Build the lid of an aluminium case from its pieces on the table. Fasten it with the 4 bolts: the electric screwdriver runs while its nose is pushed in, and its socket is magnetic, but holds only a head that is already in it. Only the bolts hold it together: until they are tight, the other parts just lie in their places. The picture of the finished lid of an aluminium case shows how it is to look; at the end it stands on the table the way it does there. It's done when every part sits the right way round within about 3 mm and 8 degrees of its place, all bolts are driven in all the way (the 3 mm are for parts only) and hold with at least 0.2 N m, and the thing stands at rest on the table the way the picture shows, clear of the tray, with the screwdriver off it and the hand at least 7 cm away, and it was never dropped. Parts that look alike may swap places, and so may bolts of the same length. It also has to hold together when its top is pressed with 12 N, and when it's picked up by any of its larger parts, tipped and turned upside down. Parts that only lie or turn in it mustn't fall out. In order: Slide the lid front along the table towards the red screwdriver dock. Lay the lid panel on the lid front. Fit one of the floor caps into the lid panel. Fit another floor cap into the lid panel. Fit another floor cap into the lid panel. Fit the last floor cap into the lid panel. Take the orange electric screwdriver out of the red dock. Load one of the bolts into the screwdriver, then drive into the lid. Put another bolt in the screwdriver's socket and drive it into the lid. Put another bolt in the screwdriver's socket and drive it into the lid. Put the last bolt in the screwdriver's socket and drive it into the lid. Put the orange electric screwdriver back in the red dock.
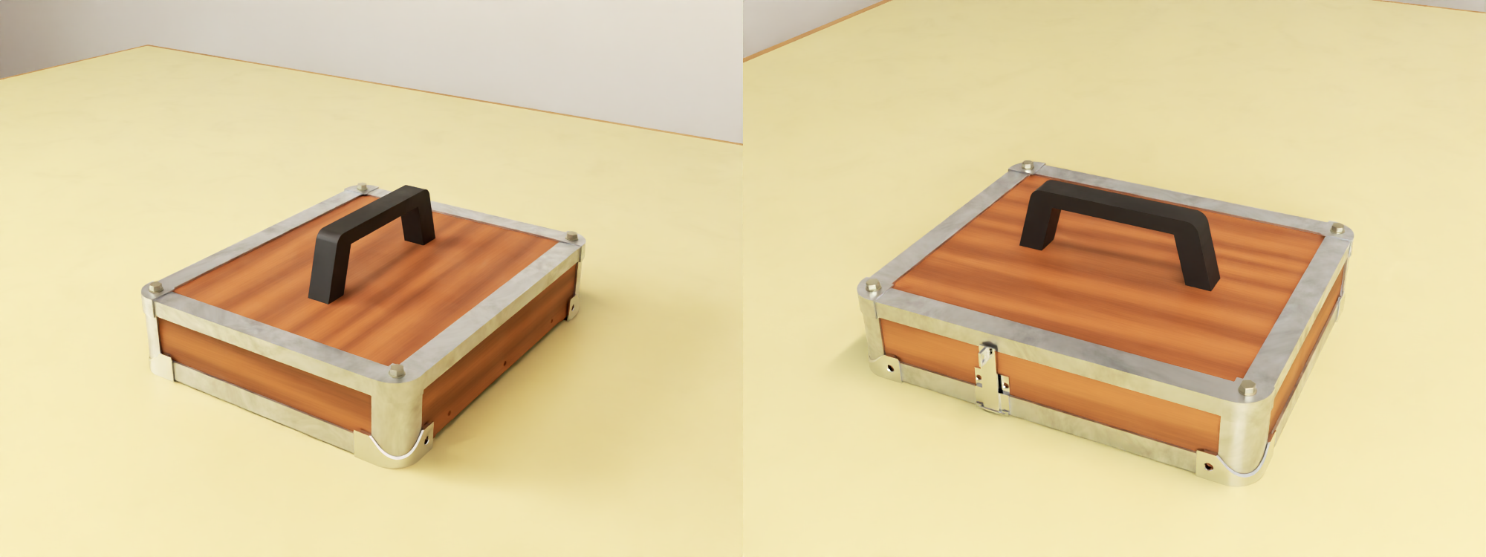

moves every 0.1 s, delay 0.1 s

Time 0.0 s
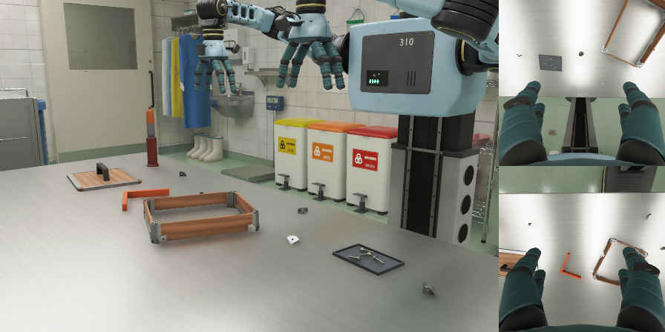C512 R475509574500600499562499422112t519434631i519566631m481566631r481434631e525459631 L529503480500600499438500579112t519566631i519434631m481434631r481566631e587472437

R502499500 L502500500
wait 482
L501504496500501500500t500488500i500512500m500512500r500488500
L501513490500502500500e507499494
L500524480500504500500t500489500i500511500m500511500r500489500e514497489
L500534471500506501500t500489499i500510499m500510499r500489499e518499485
L499542464500508501500t500489500i500511500m500511500r500489500
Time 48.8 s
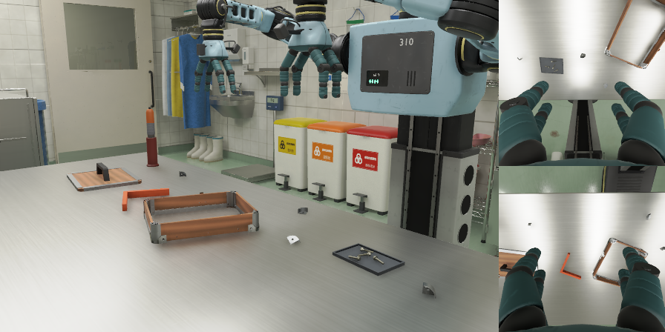C512 R475509574500600499562499422112t519434631i519566631m481566631r481434631e525460631 L528510475500600499441500581087t519551631i519447631m481448631r481552631e591472434

L499548460500509500500t500489500i500511500m500511500r500489500
L498551458500509500500t500488500i500512500m500512500r500488500
L497552458500509500500t500488500i500511500m500511500r500489500
L498552458500509501500t500488500i500511500m500511500r500489500
L498552458500509501500t500489500i500512500m500512500r500488500
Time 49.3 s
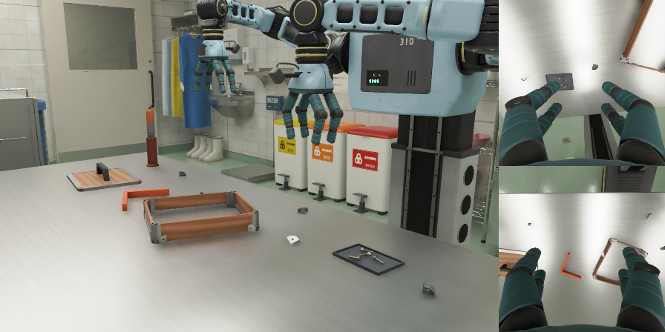C512 R474509574500600499562499422112t519434631i519566631m481566631r481434631e525459631 L526532457500600500453500588052t519533631i519464631m481464631r481536631e597482428

L499551459500509501500t500495500i500511500m500511500r500489500
L500550459499508501500t500496500i500505500m500505500r500495500
L500548460499508501500
L500547459499508501500t500492499i500509498m500509498r500491498
L499541462500508501500t500488497i500517495m500517495r500483495
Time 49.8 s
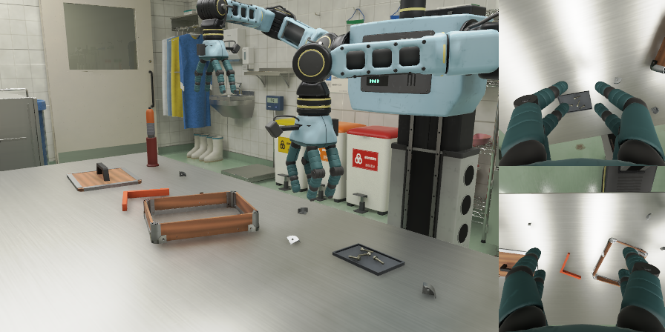C512 R475509574500600499562499422112t519434631i519566631m481566631r481434631e525459631 L525553440500600500464500593034t519524631i519474631m481474631r481526631e600491426

L500534469500507501500t500501500i500501500m500501500r500499500
L500523479
L501512489499502501500
hold
hold
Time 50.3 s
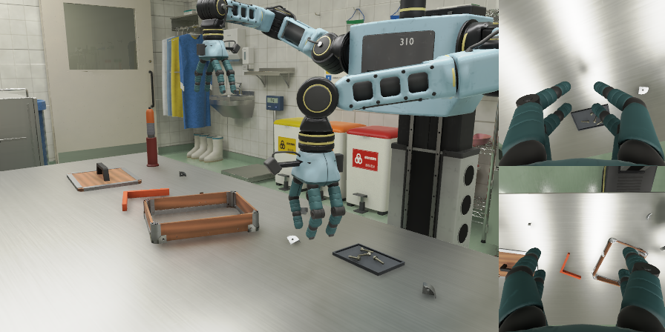C512 R475509574500600499562499422112t519434631i519566631m481566631r481434631e525459631 L525563431500600500470500596033t519525631i519476631m481476631r481524631e601495427

hold
hold
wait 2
B500498500
B500493500
B500485500
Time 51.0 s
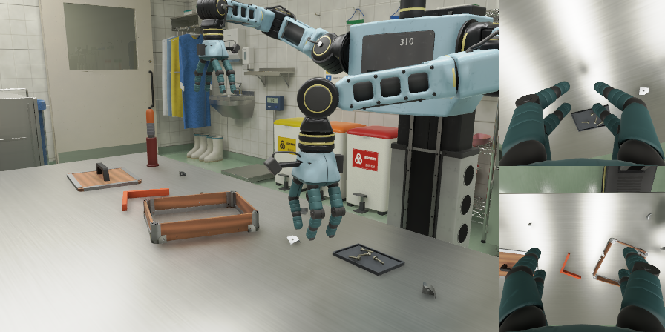C512 R474509574500600499562500422112t519434631i519566631m481566631r481434631e524459632 L524563432499600500470500596033t519525631i519475631m481475631r481525631e600495427

B500478500
B500471500
B500464500
B500458500
B500452500
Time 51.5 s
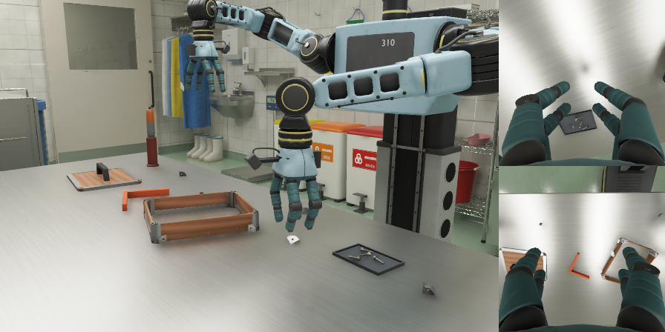C512 R464509588500600499562500422112t519434631i519566631m481566631r481434631e514459645 L514563445499600500470500595033t519525631i519475631m481475631r481525631e590495440

B500447500
B500443500
B500440500
B499438500
B499436500
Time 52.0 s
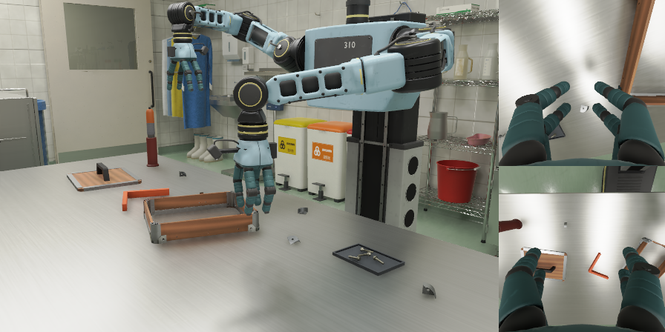C512 R447509609500600499563499422112t519434631i519566631m481566631r481434631e499459664 L497563466499600500470500595033t519525631i519475631m481475631r481525631e575495459

B500434499
B500434499
B500435500
B500437500
B500440500
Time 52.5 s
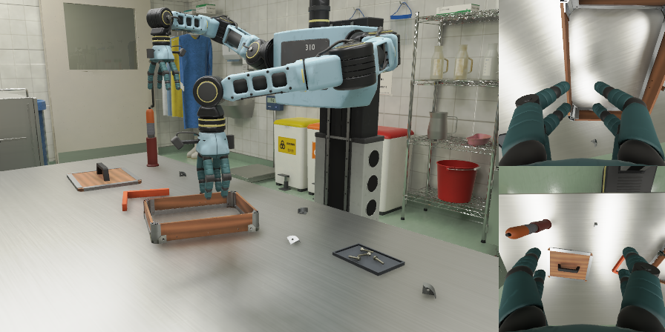C512 R425509637500600499562499422112t519434631i519566631m481566631r481434631e478459692 L475563494499600500470500596033t519525631i519475631m481475631r481525631e553495487

B500443500
B500447500
B500451500
B500457500
B500463500
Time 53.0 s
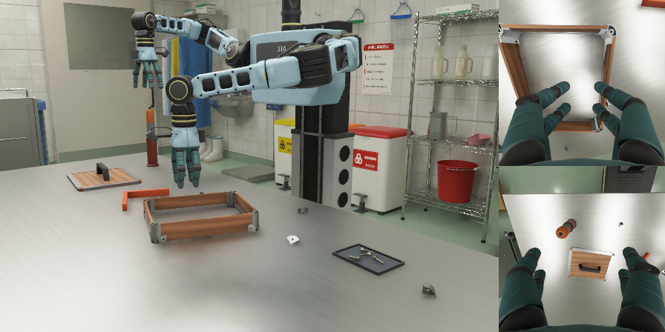C512 R407509660500600499562499422112t519434631i519566631m481566631r481434631e459459715 L457563517499600500470500596033t519525631i519475631m481475631r481525631e535495510

B500470500
B500477500
B500484500
B500492500
hold
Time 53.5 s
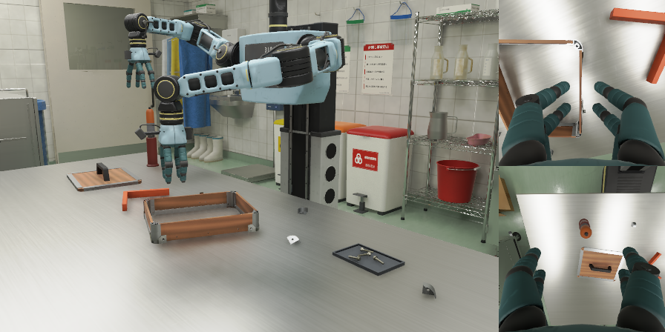C512 R399509670500600499562499422112t519434631i519566631m481566631r481434631e449459727 L449563527499600500470500596033t519525631i519475631m481475631r481525631e525495522

hold
hold
hold
hold
hold
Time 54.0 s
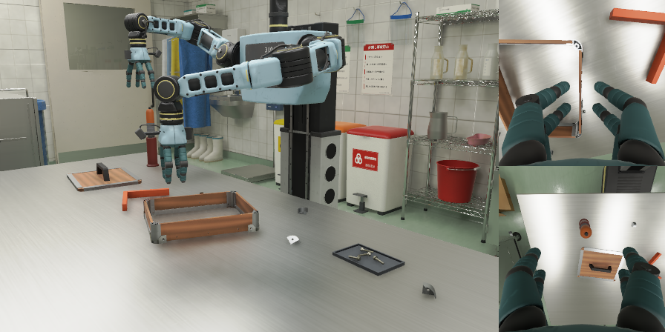C512 R399509670500600499562499422112t519434631i519566631m481566631r481434631e449459727 L449563527499600500470500596033t519525631i519475631m481475631r481525631e525495522

hold
hold
hold
hold
hold
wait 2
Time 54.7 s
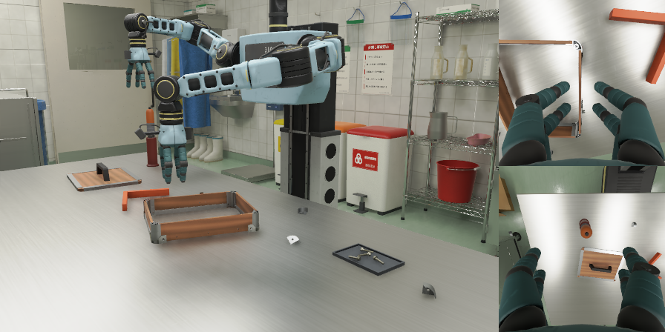C512 R399509670500600499562499422112t519434631i519566631m481566631r481434631e449459727 L449563527499600500470500596033t519525631i519475631m481475631r481525631e525495522

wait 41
L499506498
L495516496
L492525494
L492529495
L495526496
L498522499
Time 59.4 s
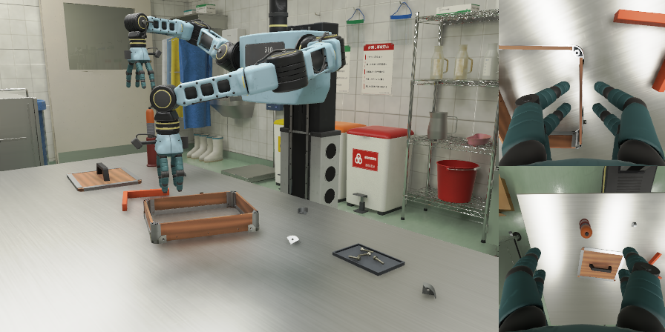C512 R399509670500600499562499422112t519434631i519566631m481566631r481434631e449459727 L446571525500600500470500596033t519525631i519475631m481475631r481525631e521499526

L500518499
L500516500
L500512500
hold
hold
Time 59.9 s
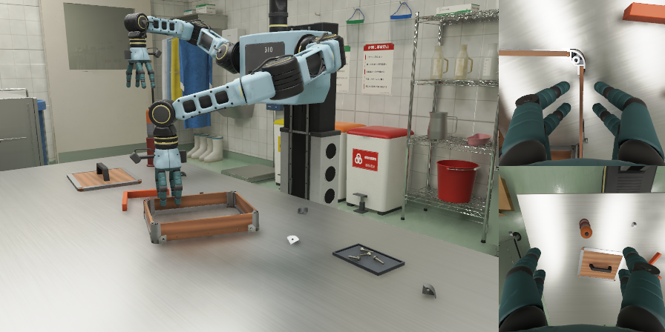C512 R399509670500600499562499422112t519434631i519566631m481566631r481434631e449459727 L446579525500600500470500596033t519525631i519475631m481475631r481525631e520502527

Lt500498500i500502500m500502500r500498500
Lt500495500i500505500m500505500r500495500
hold
Lt500495500i500505500m500505500r500495500
Lt500495500i500505500m500505500r500495500
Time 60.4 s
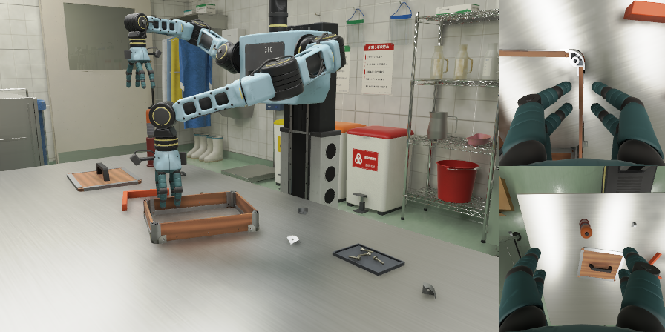C512 R399509670500600499562499422112t519434631i519566631m481566631r481434631e449459727 L446579525499600500470500596025t519520631i519479631m481479631r481521631e520502527

Lt500495500i500505500m500505500r500495500
Lt500495500i500505500m500505500r500495500
Lt500495500i500505500m500505500r500495500
Lt500495500i500505500m500505500r500495500
Lt500495500i500505500m500505500r500495500
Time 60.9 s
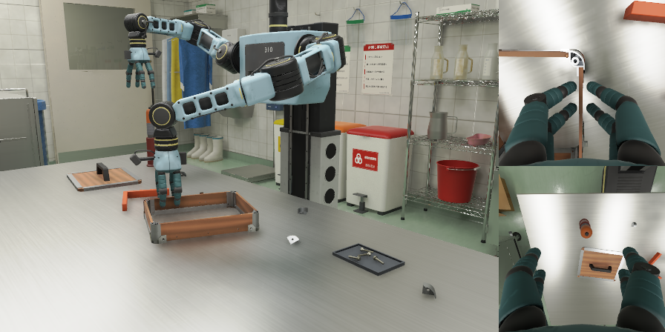C512 R399509670500600499562499422112t519434631i519566631m481566631r481434631e449459727 L446579525499600500470500596011t519513631i519486631m481486631r481514631e520502527

Lt500495500i500505500m500505500r500495500
Lt500495500i500505500m500505500r500495500
Lt500499500i500500499m500500499r500495500
Lt500498499i500504499m500504499r500497499
Lt500491496i500514494m500514494r500488494
Lt500485492i500523488m500523488r500480488
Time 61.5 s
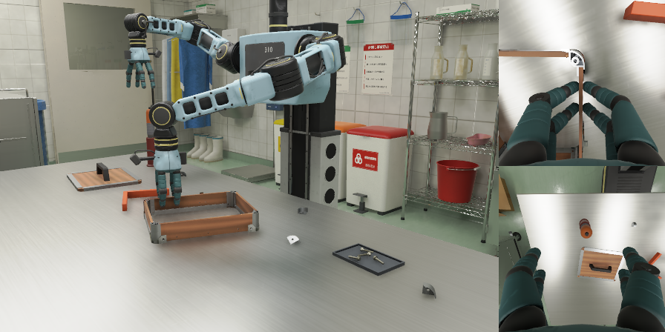C512 R399509670500600499562499422112t519434631i519566631m481566631r481434631e449459727 L446579525499600500470500596001t519507631i519490631m481490631r481508631e520502527

Lt500483491i500526485m500526485r500476485
Lt500484491r500477486
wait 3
L501497501t500485492
L501495503500498500500
L501495511500495500500
L501496521500490500500
L501498530500486500500i500524486
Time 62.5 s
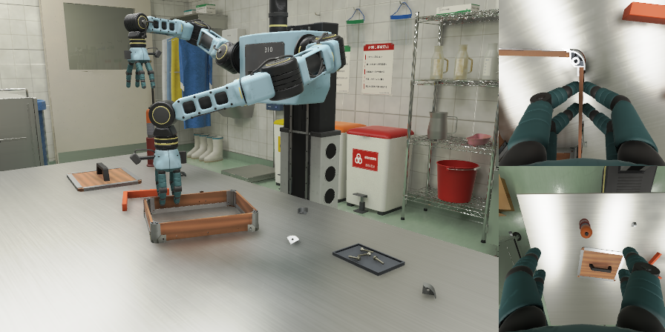C512 R399509670500600499562499422112t519434631i519566631m481566631r481434631e449459727 L446578527499600500468500595000t519507631i519492631m481491631r481507630e520502527

L502498534500483500500
L503498536500482500500r500479487
L504498537500481500500i500522487r500479488
L505498535500482500500r500480488
L506499532501483500500
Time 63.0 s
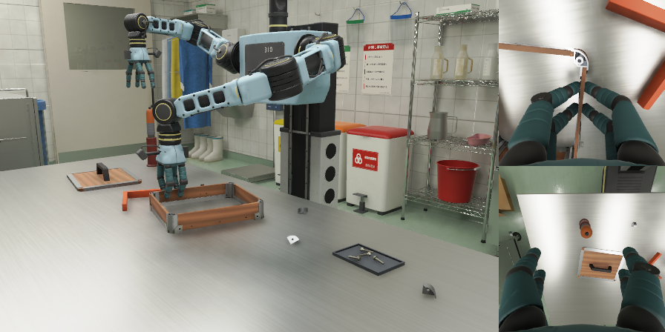C512 R399509670500600499562499422112t519434631i519566631m481566631r481434631e449459727 L446578541499600499446501584000t518508631i519493631m481490631r481505630e519503528

L506500524501487500500
L504502514
L502502506500496500500
hold
hold
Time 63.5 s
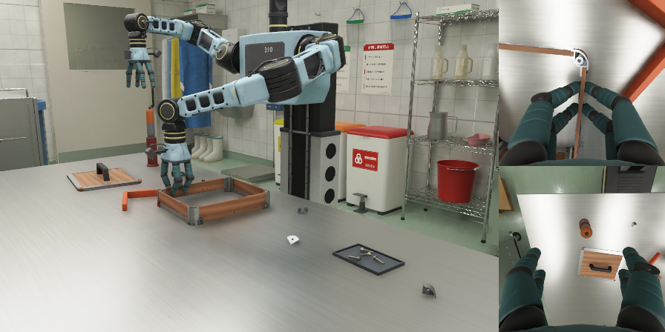C512 R399509670500600499562499422112t519434631i519566631m481566631r481434631e449459727 L448578549500600499435500576000t518508631i519493631m481490631r481505630e519503528

hold
hold
hold
hold
hold
Lr500481489
hold
Lm500527484
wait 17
Lr500482490
L502500500t500487494i500517492m500521489r500486493
Lt500495498i500506498m500508497r500495498
Lt500501500i500499500m500499500r500501500
Lt500503500i500497500m500497500r500503500
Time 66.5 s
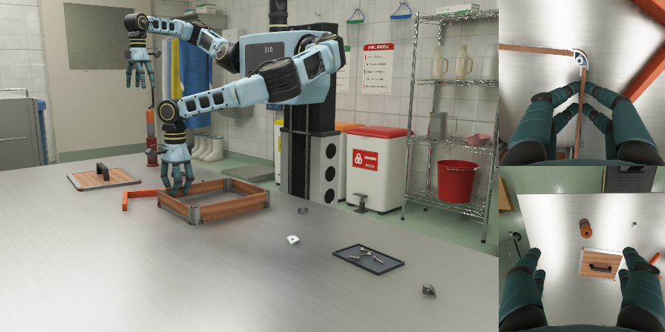C512 R399509670500600499562499422112t519434631i519566631m481566631r481434631e449459727 L448579549500600499435500576001t518509631i519492631m481489632r481507631e519504528

Lt500505500i500495500m500495500r500505500
Lt500516499i500483499m500484499r500518499
L501499500t500514500i500485500m500487499r500516500
Lm500492500
Li500496500m500498500
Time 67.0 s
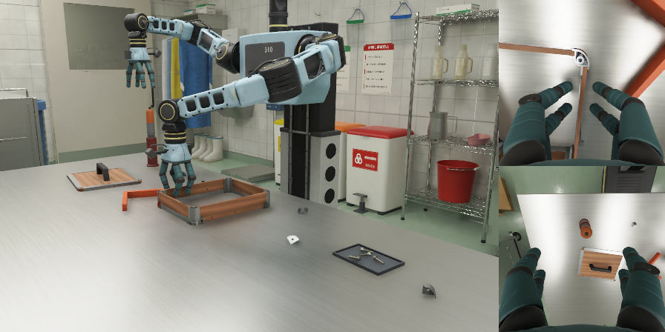C512 R399509670500600499562499422112t519434631i519566631m481566631r481434631e449459727 L448579549500600499434500576032t518525631i519476631m481475631r481523631e519504528

hold
L501498500
L501494500
L501487500
L502480500
L502476500
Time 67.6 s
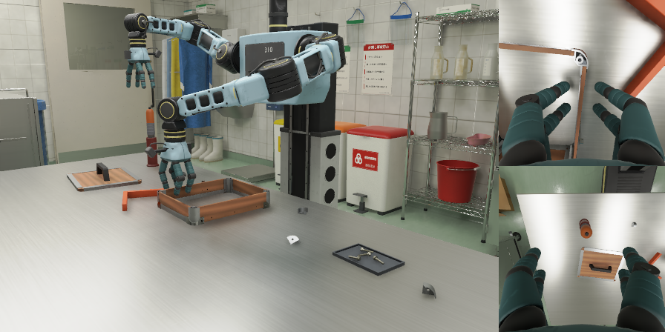C512 R399509670500600499562499422112t519434631i519566631m481566631r481434631e449459727 L448576550499600499434500576034t518525631i519475631m481475631r481525631e519502528

L502476499
L501479499
L501486499
hold
hold
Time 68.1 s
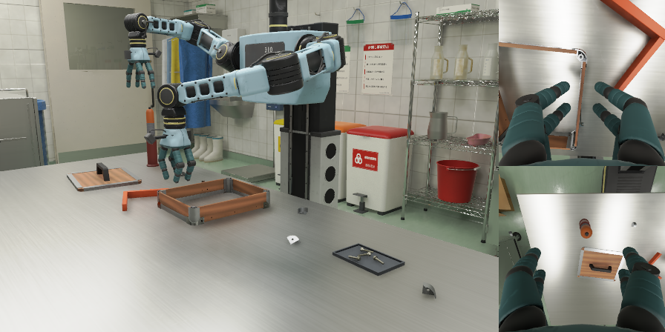C512 R399509670500600499562499422112t519434631i519566631m481566631r481434631e449459727 L448568549499600499434500576034t518525631i519475631m481475631r481525631e520499526

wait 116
Lt500503500i500497500m500497500r500503500
L500499498500494500500
L499498495500488500500i500497500
L498497492500480500500
L497496490500474500500
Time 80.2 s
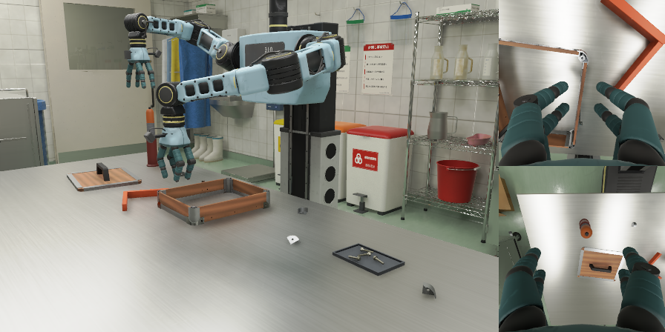C512 R399509670500600499562499422112t519434631i519566631m481566631r481434631e449459727 L447567548500600499428500570039t518528631i519472631m481472631r481527631e519499526

L496495488500470501500
L495494487500468501500
L495494487500468500500
L494494488500468500500
L494495488500468500500
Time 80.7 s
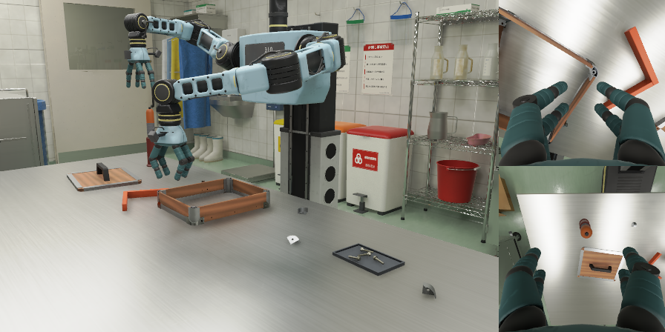C512 R399509670500600499562499422112t519434631i519566631m481566631r481434631e449459727 L445565543500600499405500532040t518528631i519472631m481472631r481528631e519498527

L494495488500468500500
L495496487499469500500
L495496487499469500500
L495496487499469501500
L494495487500469501500
